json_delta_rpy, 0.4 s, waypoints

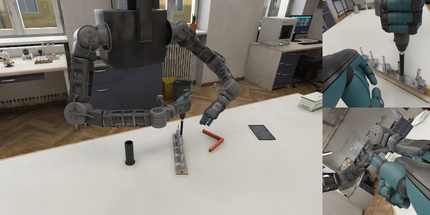R 260 129 249, -78 63 1, 63 78 1, 0, tips 65 96 80, 22 33 67, 5 31 60, -11 32 65. L 368 181 131, -35 -14 -93, -37 93 0, 1, tips 18 -35 106, 18 -59 108, 7 -43 74, -10 -40 66. Base. Camera 997 -493 685, -74 49 -46, 55 84 1

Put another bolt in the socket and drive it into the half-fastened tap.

{"right": {"position": {"x": 2.3, "y": -4.4, "z": -9.4}, "rotation": {"roll": 0.7, "pitch": -0.1, "yaw": 0.0}, "thumb": {"thumb_x": -1.6, "thumb_y": 0.8, "thumb_z": 0.1}, "index": {"index_x": -0.1, "index_y": 2.6, "index_z": -4.9}, "middle": {"middle_x": 0.1, "middle_y": 3.4, "middle_z": -3.3}, "ring": {"ring_x": -0.4, "ring_y": 2.9, "ring_z": -4.3}}, "left": {"position": {"x": 0.2, "y": 0.1, "z": 0.1}, "thumb": {"thumb_x": 0.0, "thumb_y": 0.2, "thumb_z": 0.0}, "index": {"index_x": -0.1, "index_y": -0.1, "index_z": 0.1}, "middle": {"middle_x": 0.0, "middle_y": 0.0, "middle_z": -0.7}, "ring": {"ring_x": 0.0, "ring_y": 0.1, "ring_z": 0.3}}}
